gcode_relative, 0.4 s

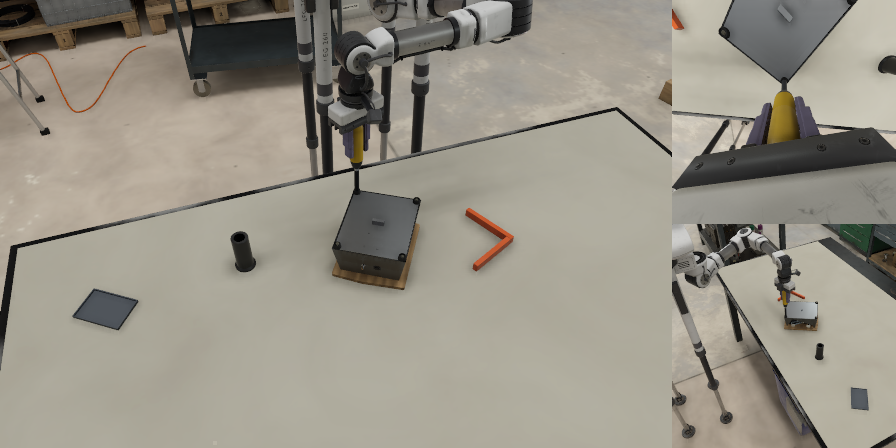R 631 -231 220, 0 0 -100, 34 -94 0, 30. Base. Camera 1526 -526 954, -67 18 -72, 30 95 -4

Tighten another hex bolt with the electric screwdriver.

G91 G1 X0.0 Y0.0 Z-1.5 A0.0 B0.0 C0.0 S20.2
